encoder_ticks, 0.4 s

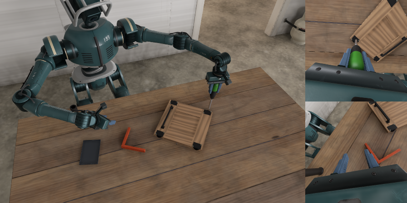R joints 80 39 -86 85 -55 77 -79, 449 -84 920, -35 59 -73, 87 49 -2, 50. L joints 90 48 -75 44 -100 99 -25, 567 492 972, 1 0 -100, -35 -94 0, 32. Torso joints 354. Base. Camera 1200 -230 1847, -60 32 -73, 47 88 0
2959,2494,1074,3020,1421,2929,1154,50,3069,2595,1189,2550,907,3177,1762,32,354,0,0,2048

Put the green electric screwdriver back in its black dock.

2959,2494,1075,3020,1421,2929,1153,50,3070,2595,1189,2551,906,3178,1763,0,354,-13,-53,2005
